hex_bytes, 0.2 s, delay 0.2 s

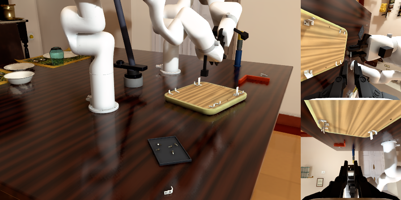R 270 267 1183, 39 57 72, -88 0 48, 14. L 305 224 1258, -40 57 -72, -27 -82 -50, 14. Camera 454, 0 35 93, 100 0 0

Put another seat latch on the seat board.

8018017FF800800800FFF802802848800800800D74
